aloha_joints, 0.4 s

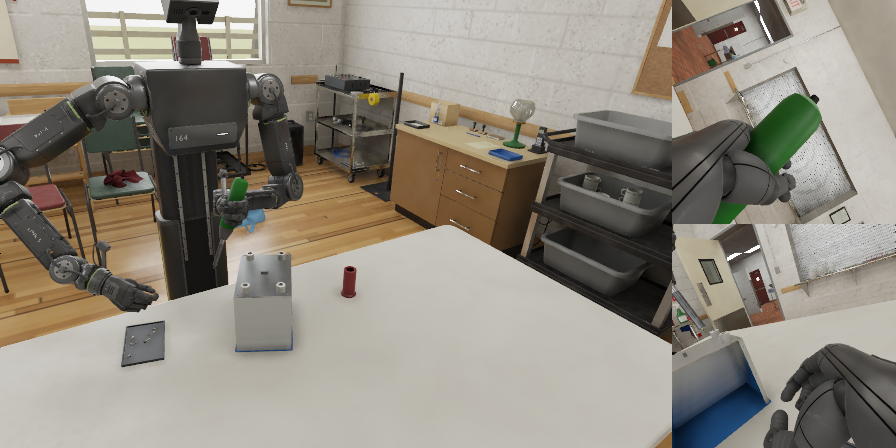R joints -1 65 -47 96 4 26 104, 375 -224 140, -1 87 -49, 99 6 9, 3, tips 14 28 90, 15 52 92, 5 36 62, -8 34 56, -18 33 50. L joints 10 12 -59 110 96 46 9, 454 -75 384, 55 -75 37, -80 -59 0, 0, tips 13 -45 102, 17 -65 105, 3 -39 104, -10 -50 102, -24 -51 91. Torso joints 857. Base. Camera 1340 -369 791, -74 51 -44, 54 84 5
[0.179, 0.203, -1.022, 1.925, 1.674, 0.799, 0.154, 0.00, 0.013, -0.045, 0.102, 0.017, -0.065, 0.105, 0.003, -0.039, 0.104, -0.010, -0.050, 0.102, -0.024, -0.051, 0.091, -0.026, 1.135, -0.822, 1.674, 0.064, 0.453, 1.814, 0.04, 0.014, 0.028, 0.090, 0.015, 0.052, 0.092, 0.005, 0.036, 0.062, -0.008, 0.034, 0.056, -0.018, 0.033, 0.050, 0.857, 0.000, 0.000, 0.000]

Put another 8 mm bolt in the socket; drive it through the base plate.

[0.412, 0.438, -0.897, 1.810, 1.886, 0.440, 0.180, 0.00, 0.013, -0.070, 0.088, 0.017, -0.057, 0.105, 0.005, -0.026, 0.098, -0.010, -0.050, 0.102, -0.023, -0.050, 0.091, 0.057, 1.170, -0.962, 1.694, -0.121, 0.230, 1.753, 0.04, 0.014, 0.028, 0.090, 0.015, 0.051, 0.092, 0.005, 0.036, 0.062, -0.008, 0.034, 0.056, -0.017, 0.033, 0.049, 0.857, 0.000, 0.000, 0.000]
